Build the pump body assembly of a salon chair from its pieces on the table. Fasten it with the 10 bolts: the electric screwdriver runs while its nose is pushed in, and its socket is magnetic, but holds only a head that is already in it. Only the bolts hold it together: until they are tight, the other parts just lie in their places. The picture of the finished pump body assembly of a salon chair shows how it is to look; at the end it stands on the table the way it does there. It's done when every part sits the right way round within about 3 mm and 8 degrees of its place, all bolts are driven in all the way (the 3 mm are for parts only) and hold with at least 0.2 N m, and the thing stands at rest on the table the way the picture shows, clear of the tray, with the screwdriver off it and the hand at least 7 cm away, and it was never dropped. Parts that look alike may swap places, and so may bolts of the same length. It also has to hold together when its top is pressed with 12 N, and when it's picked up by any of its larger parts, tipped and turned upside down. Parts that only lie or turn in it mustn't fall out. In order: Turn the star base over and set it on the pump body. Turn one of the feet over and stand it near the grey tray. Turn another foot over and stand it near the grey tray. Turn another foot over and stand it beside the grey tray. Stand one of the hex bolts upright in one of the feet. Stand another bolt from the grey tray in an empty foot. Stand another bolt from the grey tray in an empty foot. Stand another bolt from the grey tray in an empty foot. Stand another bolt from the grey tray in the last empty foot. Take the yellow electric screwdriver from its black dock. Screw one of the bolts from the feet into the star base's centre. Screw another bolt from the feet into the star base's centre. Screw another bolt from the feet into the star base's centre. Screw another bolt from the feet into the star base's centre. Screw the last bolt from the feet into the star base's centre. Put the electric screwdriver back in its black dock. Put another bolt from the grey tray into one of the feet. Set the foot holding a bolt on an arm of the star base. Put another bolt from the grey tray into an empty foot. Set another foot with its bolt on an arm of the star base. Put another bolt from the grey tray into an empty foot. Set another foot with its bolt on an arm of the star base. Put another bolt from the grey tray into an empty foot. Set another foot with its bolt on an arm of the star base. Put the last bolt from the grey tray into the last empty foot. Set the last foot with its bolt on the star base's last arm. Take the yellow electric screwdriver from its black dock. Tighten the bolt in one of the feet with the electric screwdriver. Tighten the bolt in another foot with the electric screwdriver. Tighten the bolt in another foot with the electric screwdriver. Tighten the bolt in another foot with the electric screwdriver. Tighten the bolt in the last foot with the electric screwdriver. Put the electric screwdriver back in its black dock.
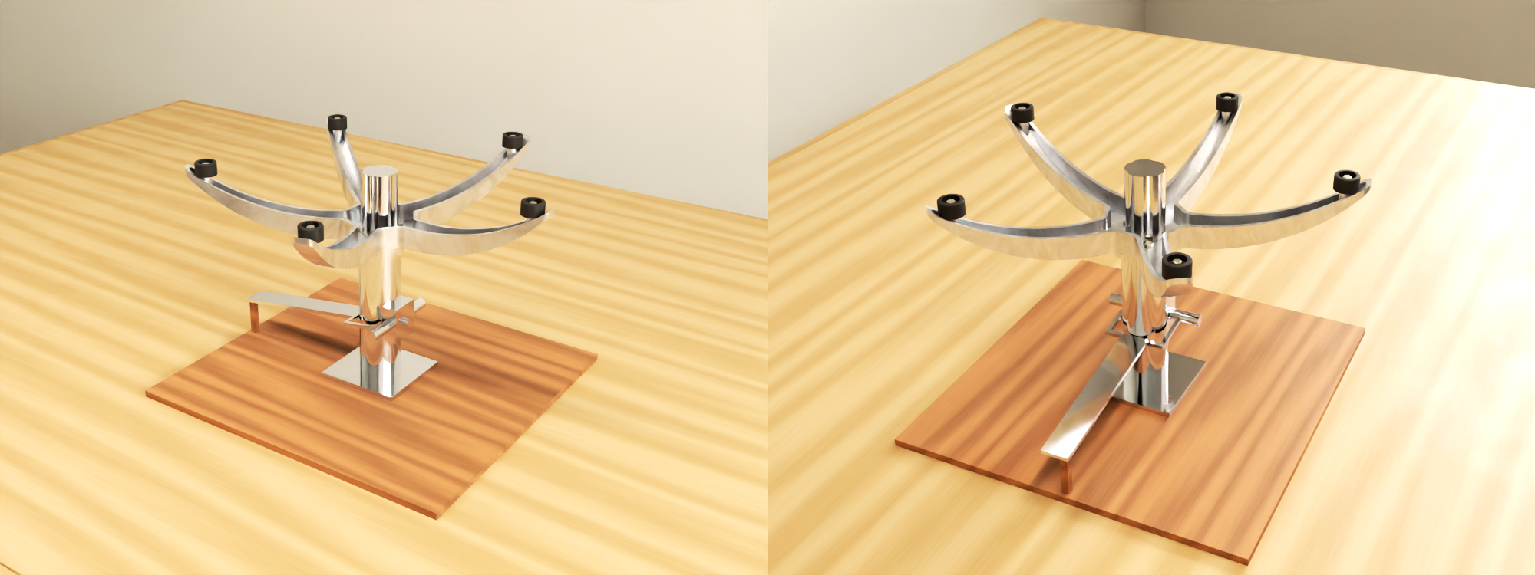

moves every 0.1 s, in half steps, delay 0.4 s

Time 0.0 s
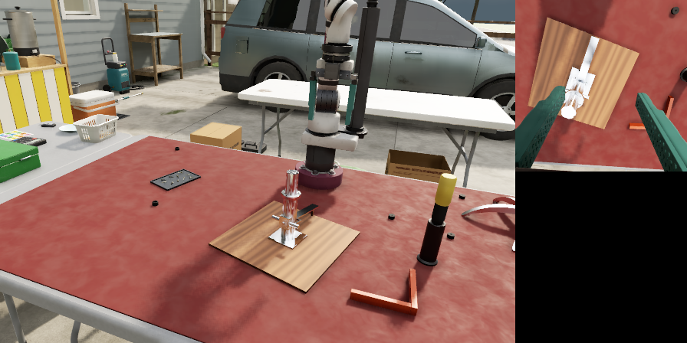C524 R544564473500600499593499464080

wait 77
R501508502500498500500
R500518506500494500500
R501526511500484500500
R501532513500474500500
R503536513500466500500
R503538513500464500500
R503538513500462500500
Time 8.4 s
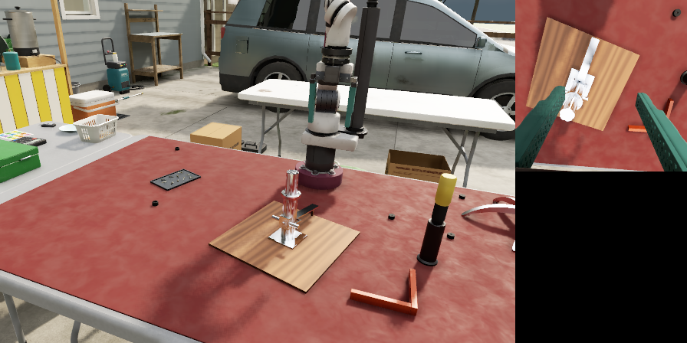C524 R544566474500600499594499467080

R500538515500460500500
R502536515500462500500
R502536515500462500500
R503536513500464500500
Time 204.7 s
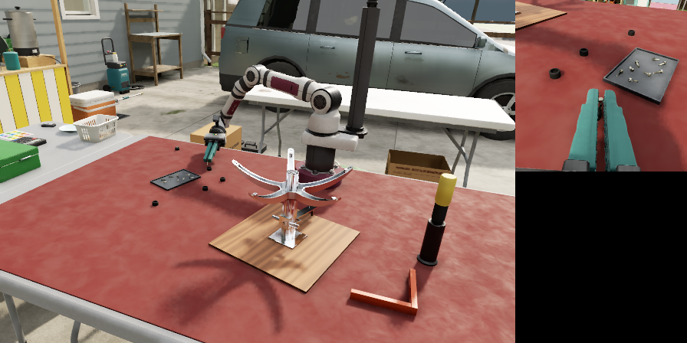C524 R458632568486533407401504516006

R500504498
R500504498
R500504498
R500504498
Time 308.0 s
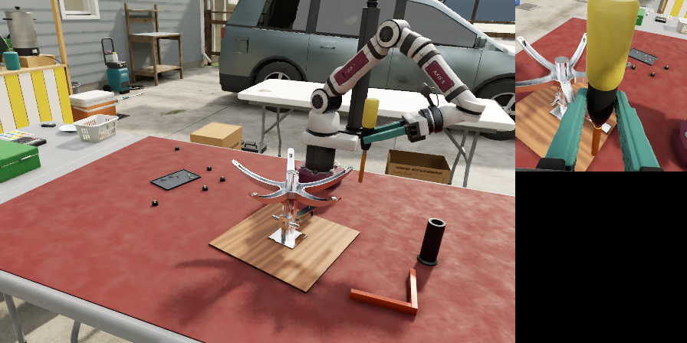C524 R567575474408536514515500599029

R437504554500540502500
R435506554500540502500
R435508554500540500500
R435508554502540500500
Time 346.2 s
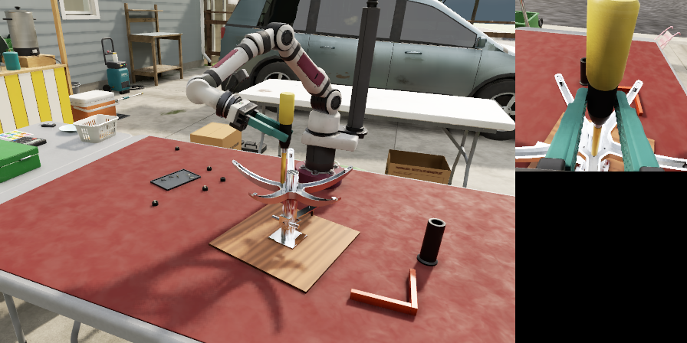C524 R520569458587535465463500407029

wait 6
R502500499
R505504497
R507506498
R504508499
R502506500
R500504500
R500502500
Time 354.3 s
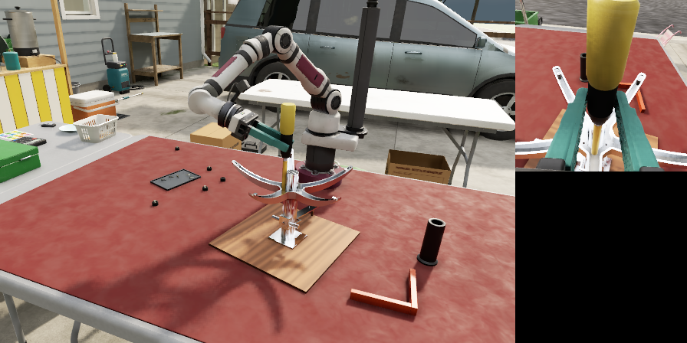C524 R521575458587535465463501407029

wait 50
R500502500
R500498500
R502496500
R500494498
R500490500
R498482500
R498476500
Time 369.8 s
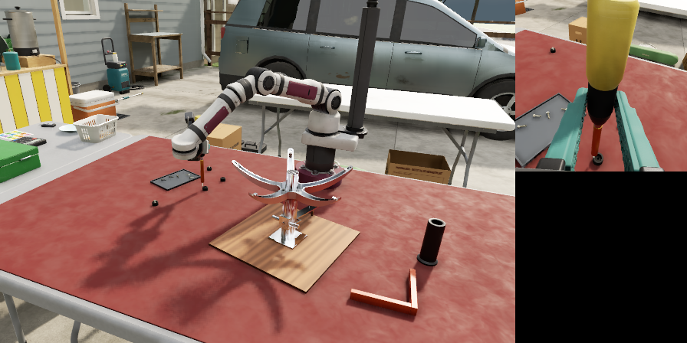C524 R456603528503535594600500497029

hold
hold
hold
hold
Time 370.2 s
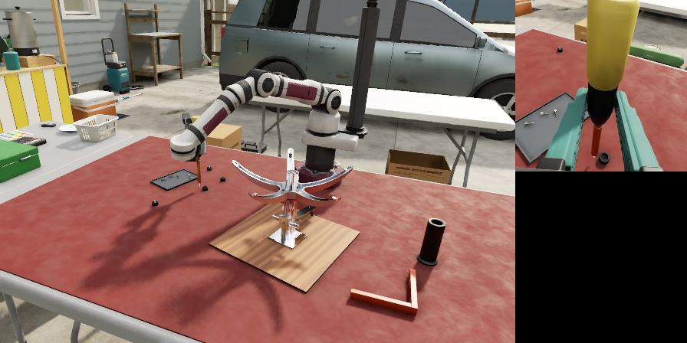C524 R454603528501535594600500499029

hold
hold
hold
hold
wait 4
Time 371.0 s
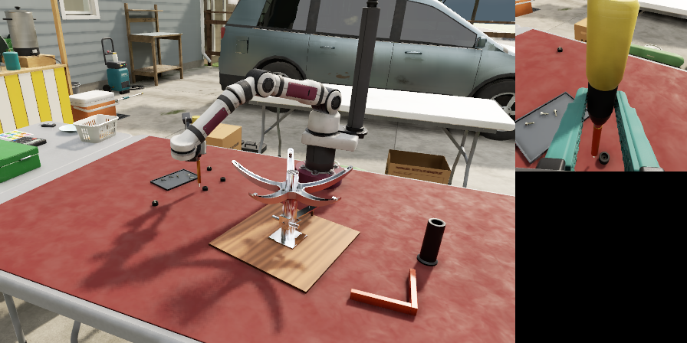C524 R454603528501535594600500499029

hold
hold
hold
hold
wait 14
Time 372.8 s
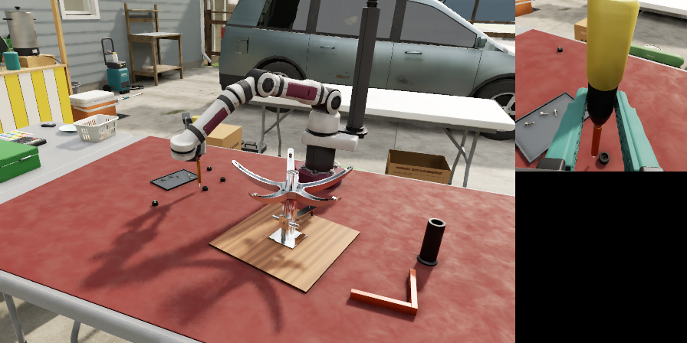C524 R454603528501535594600500499029

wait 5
R500496500
R500488498
R503478497
R514462485500498500500
R527450474502494500500
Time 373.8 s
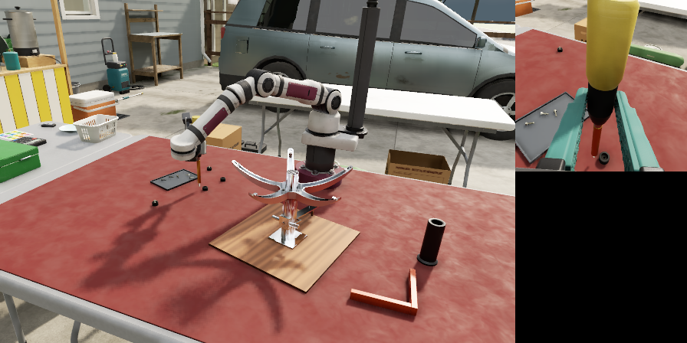C524 R454603528501535594600500499029

R539440458502488500500
R548436448500480500500
R554434441500472500500
R557434438500466500500
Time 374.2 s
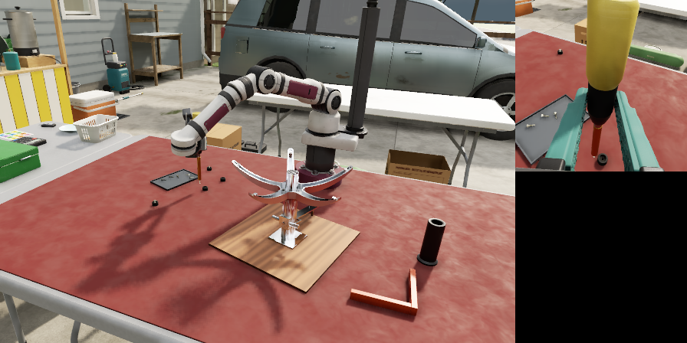C524 R455599527500535594600500500029

R559436439502464500500
R559440437502464499500
R560442435500462498500
R560446433500462500500
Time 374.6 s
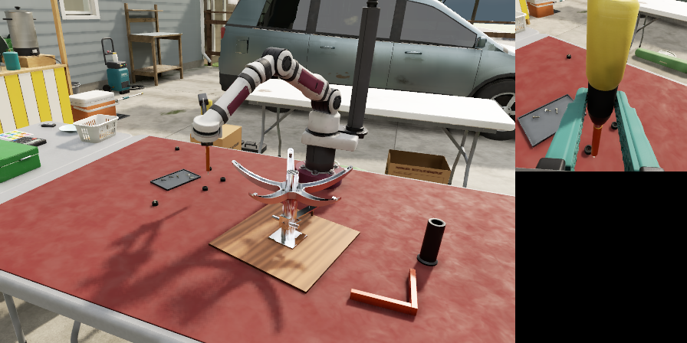C524 R464586516486535593599500515029

R563450431500462500500
R563452431502462500500
R563454429500462500500
R564456427500462500500
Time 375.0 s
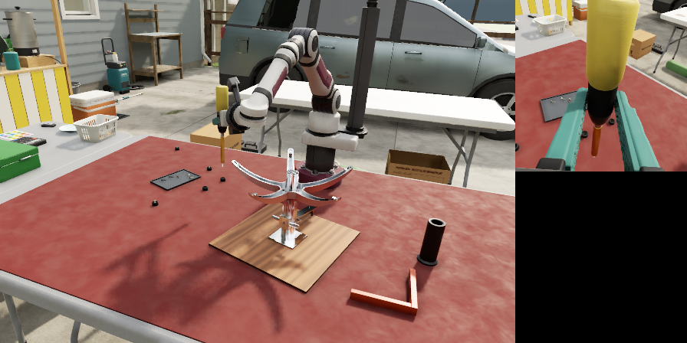C524 R474575505465535587593500538029

R566460426500460500500
R568464426500460500500
R569468425500460500500
R569474423500462500500
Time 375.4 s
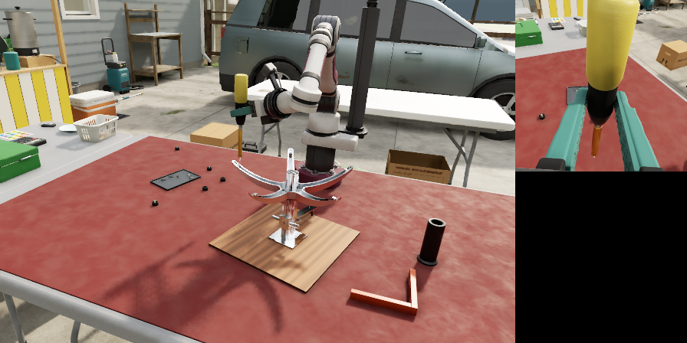C524 R489564489440535572576500564029

R570478421500464500500
R569484423500466500500
R563492429500474500500
R554500440500484500500
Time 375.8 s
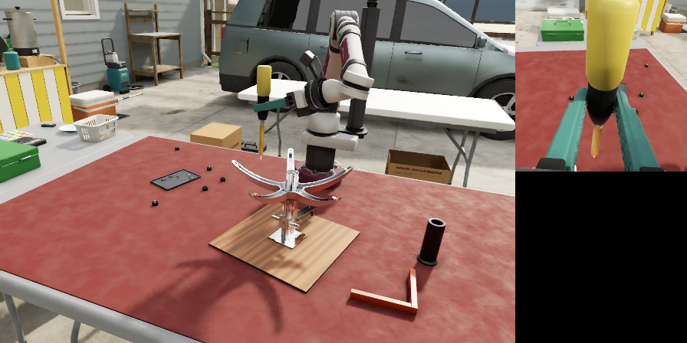C524 R503556473422535552555500583029

R540512456500492500500
R526524470
R515540483
R506554491500498500500
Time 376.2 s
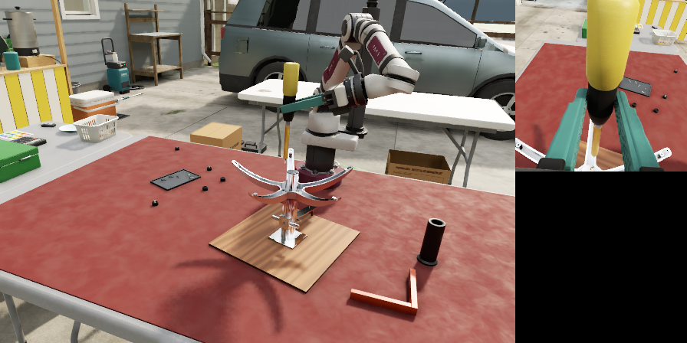C524 R517553458412535533535500594029

R502556499
R502548500
R500536500
R500524500
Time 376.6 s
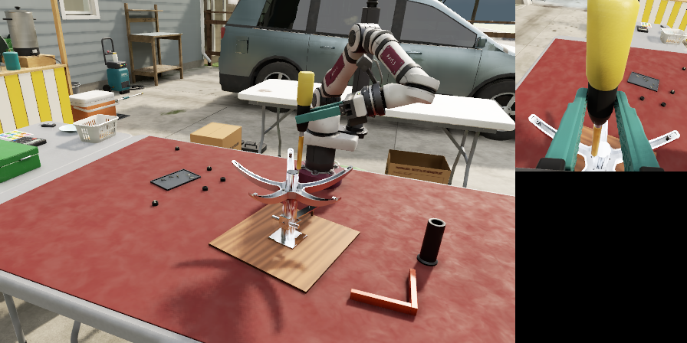C524 R524557451411535530532500595029

R500512500
hold
hold
hold
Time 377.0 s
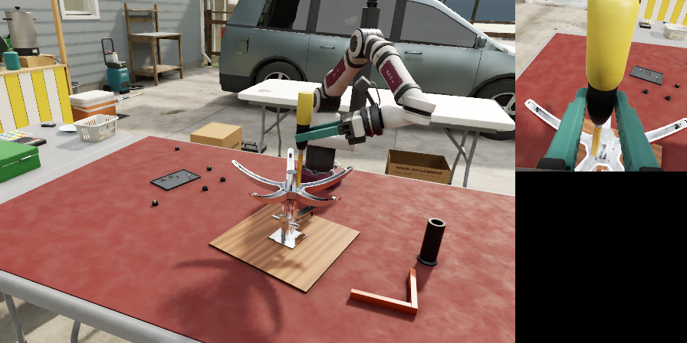C524 R524568451411535529531500595029

hold
hold
hold
hold
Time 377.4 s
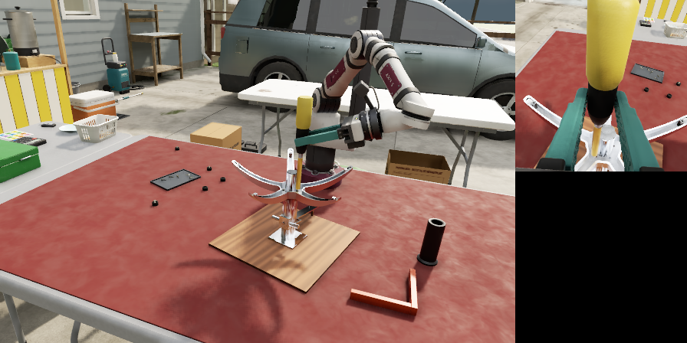C524 R524570451411535529531500595029

hold
hold
hold
hold
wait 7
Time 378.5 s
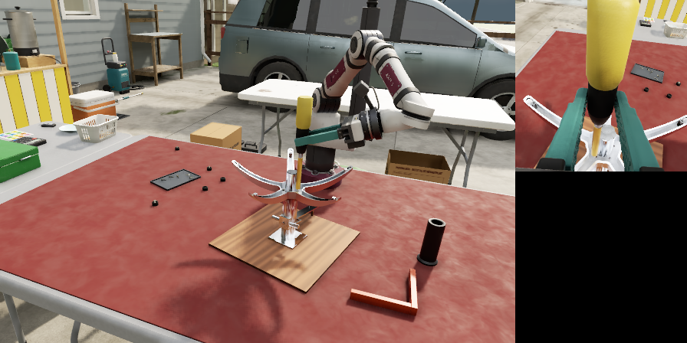C524 R524570451411535529531500595029

hold
hold
hold
hold
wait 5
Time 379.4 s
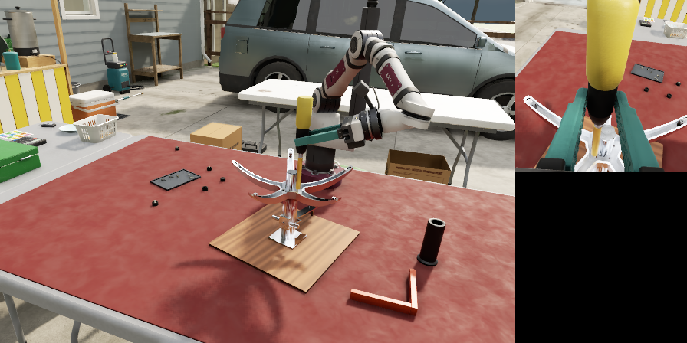C524 R524570451411535529531500595029

R500502502
R497504505
R497506505
R497506503
R500506502
R500504502
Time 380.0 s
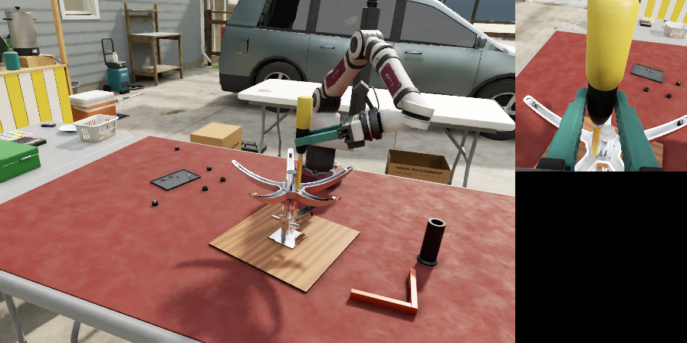C524 R524570451411535529531500595029

R500504500
R500504500
R500504500
R500504500
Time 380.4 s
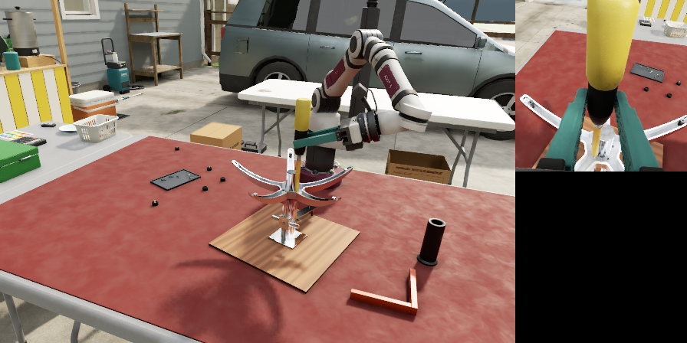C524 R523571452411535529531500595029

hold
hold
hold
hold
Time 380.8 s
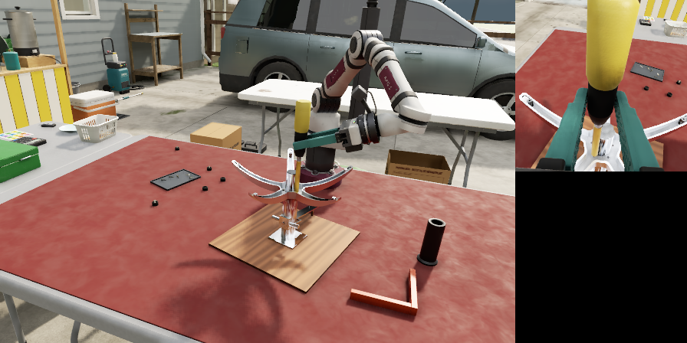C524 R523572452411535529531500595029

hold
hold
hold
R500500500500500502500
hold
R500498500
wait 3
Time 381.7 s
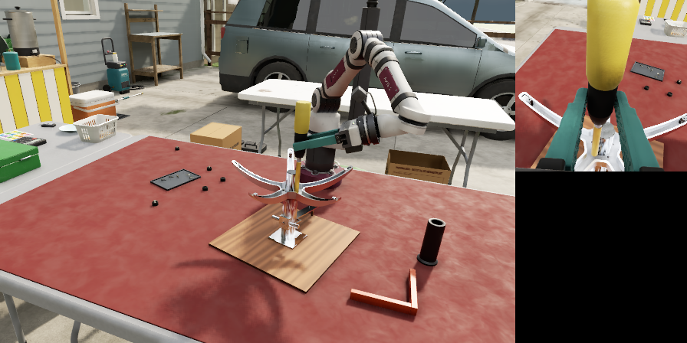C524 R523573452411535529531500595029

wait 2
R500502500
R500508500
R500512500
R500514500
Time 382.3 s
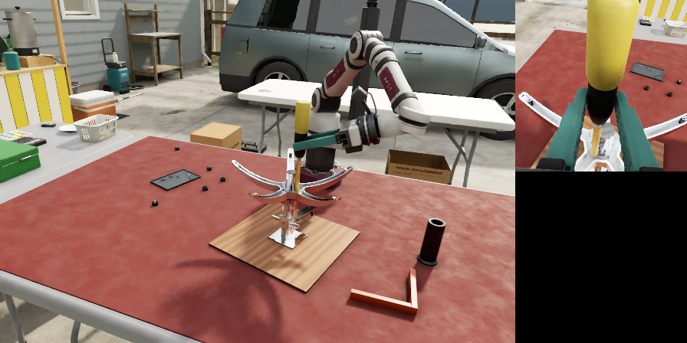C524 R523573452411535529531500595029

hold
hold
hold
R498508500
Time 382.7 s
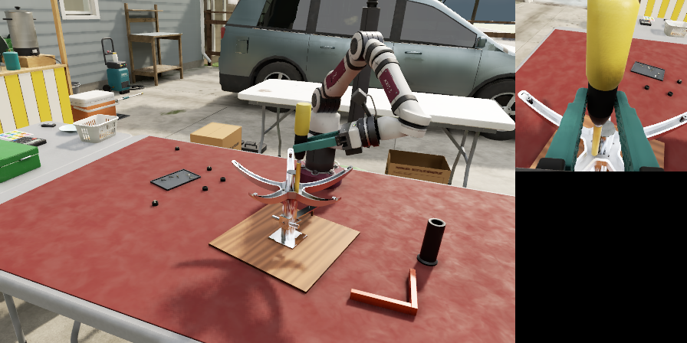C524 R524574452411535529531500595029

hold
hold
hold
R498504501
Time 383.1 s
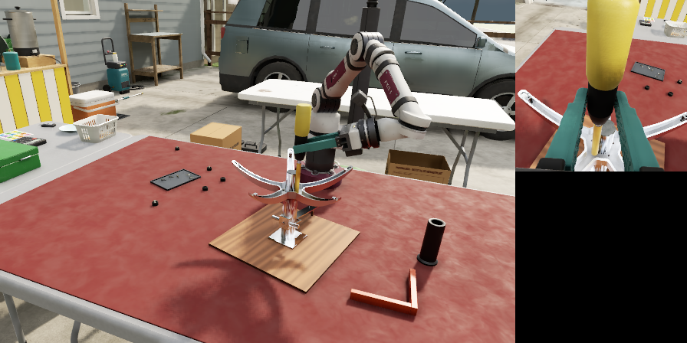C524 R524574452411534529531500595029

hold
R500506500
R500506500
hold
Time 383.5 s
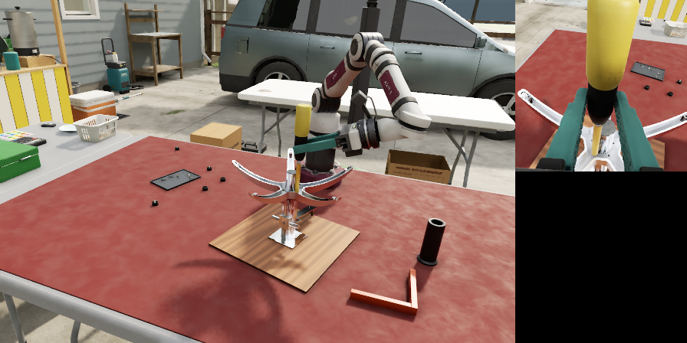C524 R524575452411534529531500595029

hold
hold
hold
hold
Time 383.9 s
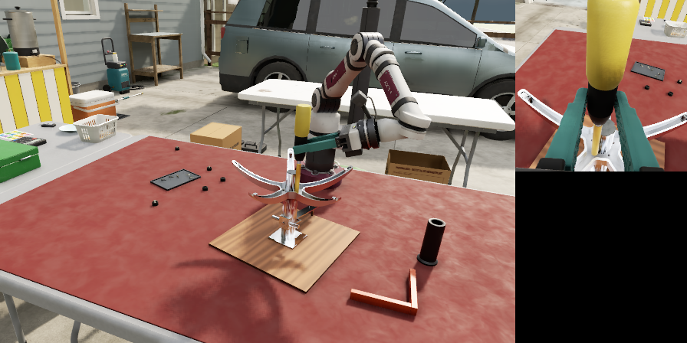C524 R524575452411534529531500595029

hold
hold
R500506500
hold
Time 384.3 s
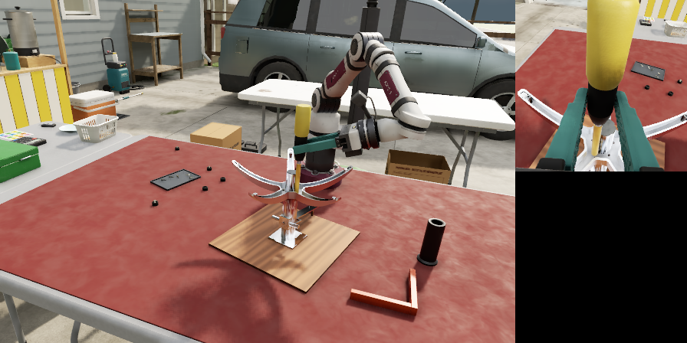C524 R524575452411535529531500595029

hold
hold
hold
hold
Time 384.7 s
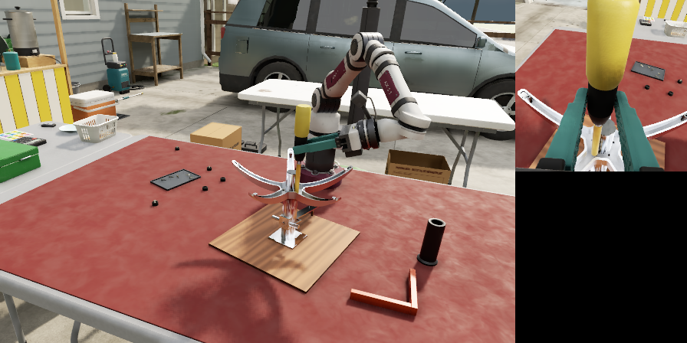C524 R524575452411534529531500595029

hold
R498506500
hold
hold
